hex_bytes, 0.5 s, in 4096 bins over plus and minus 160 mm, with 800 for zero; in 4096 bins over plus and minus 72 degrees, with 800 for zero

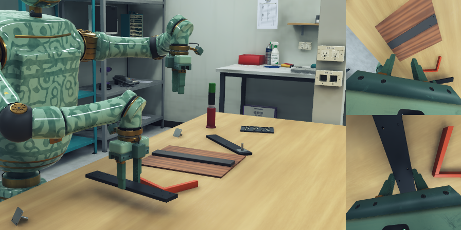R -112 446 1273, -1 100 0, 62 0 78, 47. L 22 248 1677, -1 100 0, 37 0 -93, 44. Base. Camera 502, 0 20 98, 100 -2 0

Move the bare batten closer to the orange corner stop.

7EA7FD995800800800A8E8008008008008008009A6800800800
